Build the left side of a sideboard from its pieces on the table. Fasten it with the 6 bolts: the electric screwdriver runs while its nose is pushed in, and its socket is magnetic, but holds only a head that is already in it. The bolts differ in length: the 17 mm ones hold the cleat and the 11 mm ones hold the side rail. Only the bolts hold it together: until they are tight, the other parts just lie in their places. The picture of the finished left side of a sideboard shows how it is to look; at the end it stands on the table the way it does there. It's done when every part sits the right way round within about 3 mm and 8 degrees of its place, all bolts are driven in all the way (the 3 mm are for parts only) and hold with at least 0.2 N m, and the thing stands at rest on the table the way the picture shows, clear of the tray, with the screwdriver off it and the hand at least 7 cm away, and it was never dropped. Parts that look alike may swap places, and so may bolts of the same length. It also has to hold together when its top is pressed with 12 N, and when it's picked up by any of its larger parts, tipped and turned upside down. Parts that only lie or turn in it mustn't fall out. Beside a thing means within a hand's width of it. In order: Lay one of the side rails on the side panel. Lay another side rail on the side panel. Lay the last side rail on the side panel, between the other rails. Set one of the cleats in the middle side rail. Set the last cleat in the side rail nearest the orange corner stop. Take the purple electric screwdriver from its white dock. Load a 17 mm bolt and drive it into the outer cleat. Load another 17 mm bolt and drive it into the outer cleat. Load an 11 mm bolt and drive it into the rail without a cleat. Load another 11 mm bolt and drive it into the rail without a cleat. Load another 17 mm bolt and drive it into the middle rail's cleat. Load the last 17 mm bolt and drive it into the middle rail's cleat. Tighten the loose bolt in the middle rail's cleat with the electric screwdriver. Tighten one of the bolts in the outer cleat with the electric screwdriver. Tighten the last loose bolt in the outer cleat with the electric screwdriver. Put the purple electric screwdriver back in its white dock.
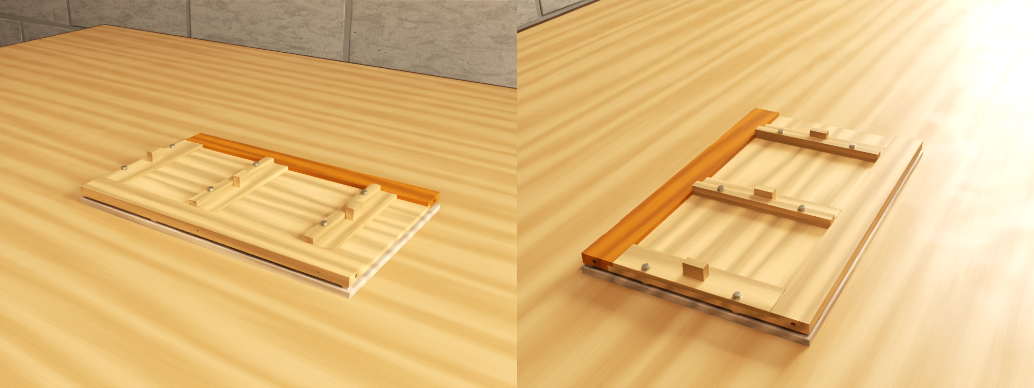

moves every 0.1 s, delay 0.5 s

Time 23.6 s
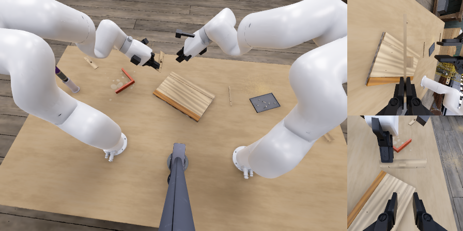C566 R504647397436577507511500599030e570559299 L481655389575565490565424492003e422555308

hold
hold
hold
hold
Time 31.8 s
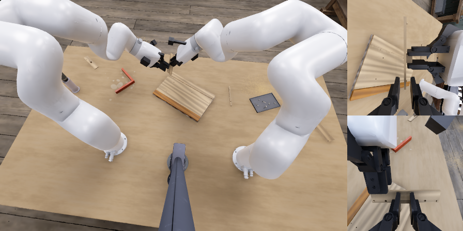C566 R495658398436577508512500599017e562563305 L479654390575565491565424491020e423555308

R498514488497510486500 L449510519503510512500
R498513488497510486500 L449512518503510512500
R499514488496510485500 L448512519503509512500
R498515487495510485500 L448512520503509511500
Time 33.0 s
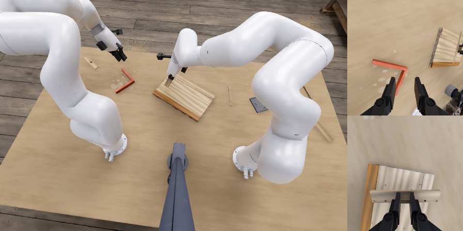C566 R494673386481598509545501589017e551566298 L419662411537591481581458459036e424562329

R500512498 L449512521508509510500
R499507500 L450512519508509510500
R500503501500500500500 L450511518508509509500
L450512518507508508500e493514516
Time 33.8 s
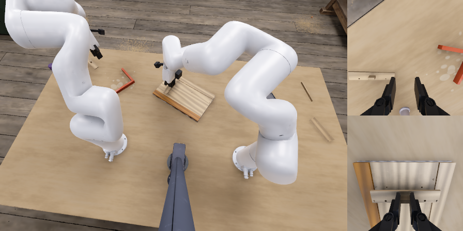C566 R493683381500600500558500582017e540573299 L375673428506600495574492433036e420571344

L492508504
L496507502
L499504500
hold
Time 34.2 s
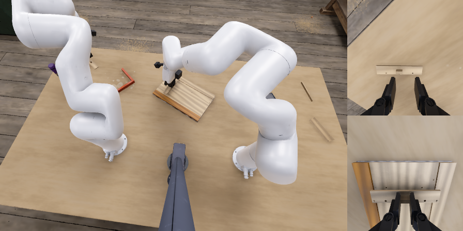C566 R493683381500600500558500582017e540573299 L361677434500600499570500429036e416577350

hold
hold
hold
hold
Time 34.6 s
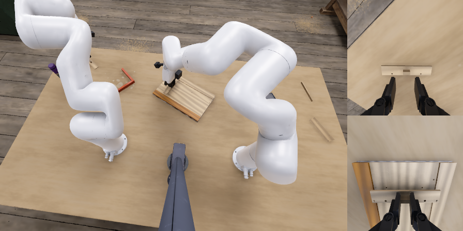C566 R493683381500600500558500582017e540573299 L359680434500600500570500429036e414579352

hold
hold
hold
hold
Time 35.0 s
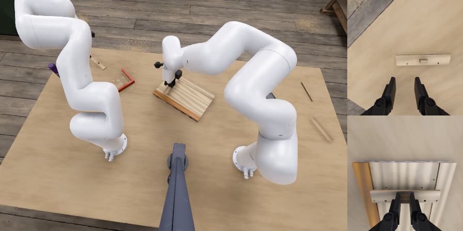C566 R493683381500600500558500582017e540573299 L359679434500600500570500429036e414579352

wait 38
R497502501 L506502499
R494504504501500499500 L514504497
R492505505502501498500 L524508495500499500500
R492503505 L529512494
R494502504 L525516495500499500500
R496502503501500500500 L516517497
R497502502 L507515497
R498503500 L504513498
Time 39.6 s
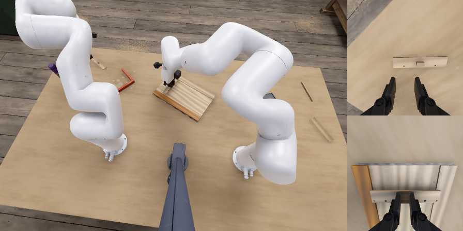C566 R491684382501600501558499581017e538575300 L365681433500600500571500429036e417577350

R500503500 L501509500
R500503500 L499506500
L499503500
R500502499
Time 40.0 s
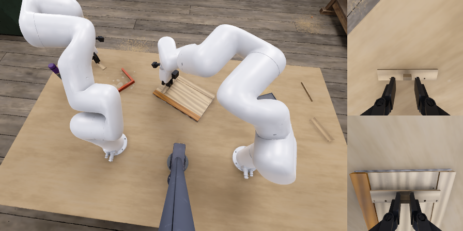C566 R489685384502600502558497581017e537576301 L372687431500600500571500430036e420577350

R499502498
hold
R499503498
R499503498499500500500
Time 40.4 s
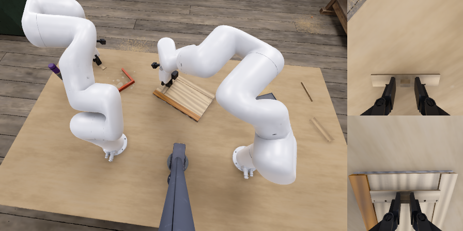C566 R489686384501600502558498581017e537577301 L372690432500600500571500430036e419578351

R499504499498500501500
R499505499497500502500
hold
R500506499
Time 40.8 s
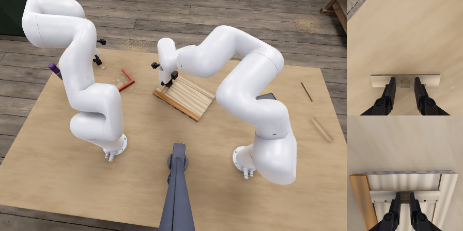C566 R489686384502600502558497581017e536577301 L372690431500600500571500430036e419578351

hold
hold
hold
hold
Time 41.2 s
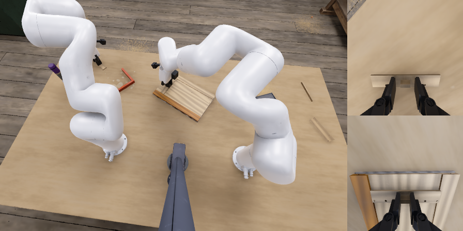C566 R489686384500600500558500581017e537577302 L372690431500600500571500430036e419578351

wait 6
R501502498
R503496497
R506492496
R508490496
R509493496500499500500
R508497495
R505497498
hold
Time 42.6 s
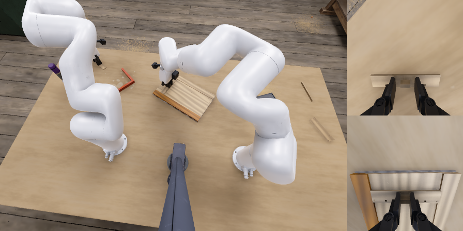C566 R490686383500600499558500581017e538575301 L372690431500600500571500430036e419578351

hold
hold
hold
hold
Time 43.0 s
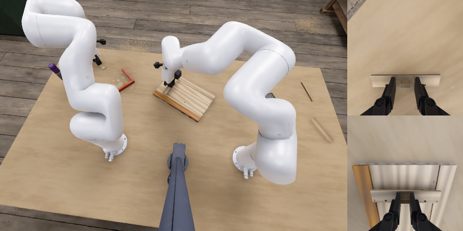C566 R493683381500600500557500582017e541573300 L372690431500600500571500430036e419578351

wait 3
R498501500
R495503502501500499500
R492504503501499499500
R492505503502498499500
R494503504502499499500
R495503502501499499500
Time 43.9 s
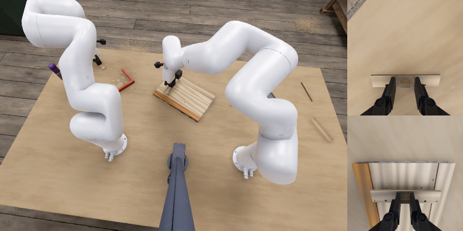C566 R493683381500600500558500582017e541573300 L372690431500600500571500430036e419578351

R497502501
R498502501
R499503501
R500503500
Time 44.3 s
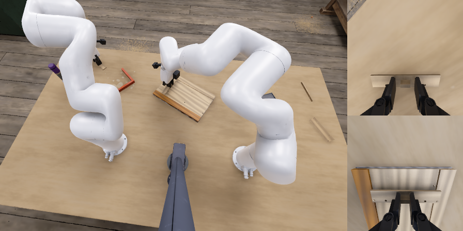C566 R490685383502600502556497582017e538575300 L372690431500600500571500430036e419578351

R500503500
R500502500
R500502499
hold
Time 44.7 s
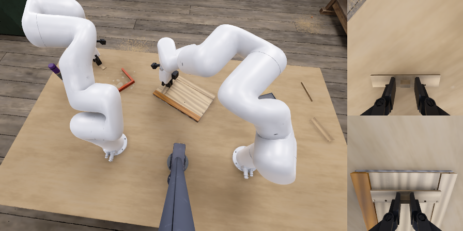C566 R489686383502600502556497583017e537576301 L372690431500600500571500430036e419578351

R500502498
R499502499499500500500
R499503499498500501500
R499503500
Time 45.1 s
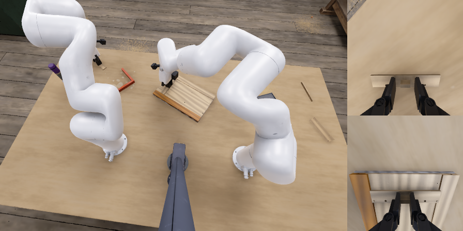C566 R489686383502600502556498583017e537576301 L372690431500600500571500430036e419578351

R500503500499499501500
R500503500499499501500
R500504500
hold
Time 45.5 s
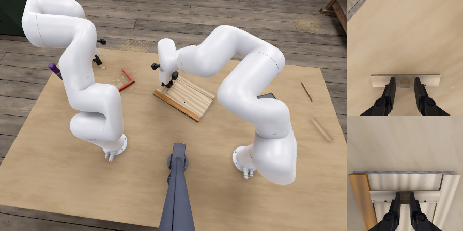C566 R489687383501600501556499583017e537577302 L372690431500600500571500430036e419578351

hold
hold
hold
hold
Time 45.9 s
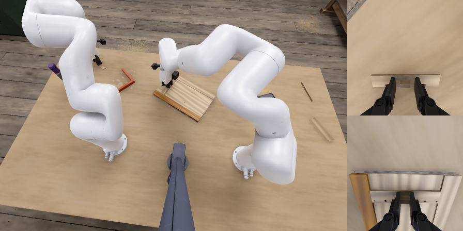C566 R489687383500600500556500583017e538577302 L372690431500600500571500430036e419578351

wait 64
R500501500
R500500500500500500515 L500500500500500500464
R500500500500500500513
hold
hold
hold
hold
hold
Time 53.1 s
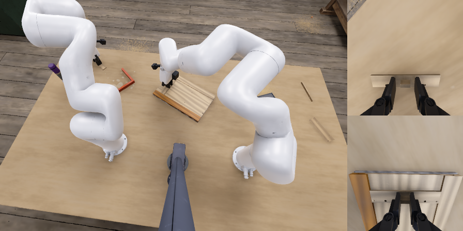C566 R489687383500600500556500583018e538577302 L372690431500600500571500430033e419578351

hold
R500497500 L500497500
R500489499 L499489500
R504480499e506492493 L503480498
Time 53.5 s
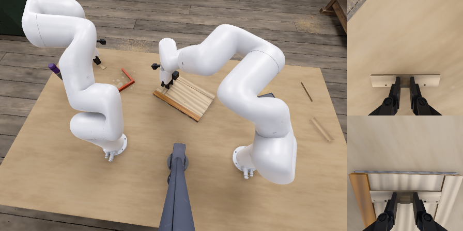C566 R489687383500600500556500583030e538577302 L372690431500600500571500430017e419578351

R515470497 L513470493500498500500
R530469496500501500489 L528469487500497500500
R543477496500502500500 L539477482500495500500e518477471
R550489493499502499500 L545488477499491500500
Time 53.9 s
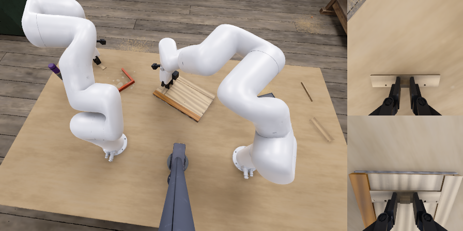C566 R489686383500600500556500583030e538576302 L372690431500600500571500430016e419577351

R553497493499503499500 L547497476499488500500
R552498493500503500500 L546499477499486500500
R554501492500504500500 L548501476499485500500
R552500493500504500500 L547500476500485500500
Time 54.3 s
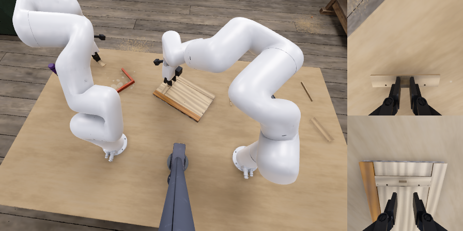C566 R497675382499600500556500583030e547567297 L379678428500600501573501432016e424569341

R553500493499504500500 L547500475500485500500
R555499495500504500500 L548501474500485500500
R553500495500503500500 L549501475499485500500
R551500494500503499500 L548500475500485500500
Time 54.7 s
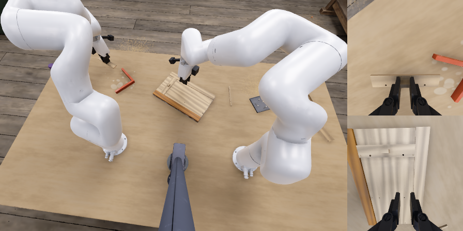C566 R519673379500600500560500580019e560560294 L399677418500600500584500446016e428562329

R552500494500504499500 L549499475500485499500
R553500493500504500500 L548499475500485499500
R553500493499504500500 L547500477499485500500
R554500493499504500500e532500488 L548501477499484500500
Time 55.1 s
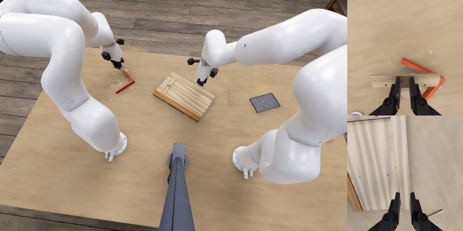C566 R541673376500600500564500577019e573556291 L418677408500600500594500466016e428558318

R553500492500504500500 L548501477500484500500
R553500492500504500500 L546499477500485500500
R553500493500504499500 L548498476500485500500
R553499494500504499500 L547499476500485499500
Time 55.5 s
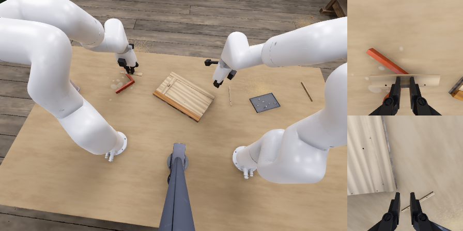C566 R562673373500600500568500573019e586555287 L438677398500600500599500487016e425556311

R554499492500504500500 L549500475500485499500
R554498491500504500500 L549500475500485500500
R552498487500504500500 L549499475500484500500
R551498484500504499500e513504483 L549499475500484500500
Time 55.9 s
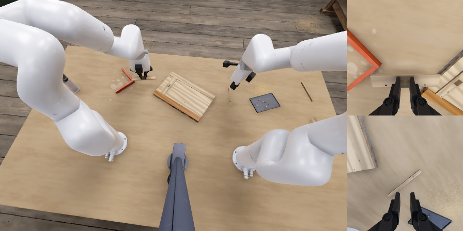C566 R584673370500600500572501570019e597555281 L457677388500600500600500509016e425555308

R550499480499504500500 L548499476500485500500
R547500479499504500500 L549500476500485500500
R546500476500504500500 L548501477500485499500
R544500473500503499500 L548501476500485499500
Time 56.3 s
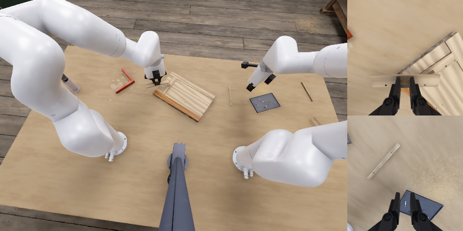C566 R606673367500600500576500566019e602556276 L477677378500600500595500530016e429555307

R544500470500504499500 L547500477500485499500
R542499470500504500500e505505479 L547500477500485500500e525507497
R544499468500504500500 L548500476500485500500
R543500469500503500500 L546500477500486500500
